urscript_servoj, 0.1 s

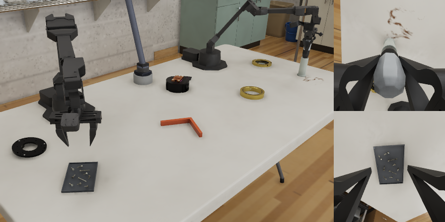R joints -26 17 91 0 72 14, 449 -658 106, 1 -1 -100, 64 77 0, 66. L joints -28 37 48 0 96 -14, 521 719 154, -2 0 -100, 25 -97 0, 33. Camera 1310 -1138 703, -63 63 -45, 70 71 2
servoj([-0.4495, 0.2897, 1.5803, -0.0025, 1.2589, 0.2488]) # right
rq_move(0) # right
servoj([-0.4938, 0.6465, 0.8384, -0.0057, 1.6724, -0.2425]) # left
rq_move(127) # left

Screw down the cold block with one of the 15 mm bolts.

servoj([-0.4495, 0.2897, 1.5840, -0.0030, 1.2549, 0.3164]) # right
rq_move(59) # right
rq_move(144) # left
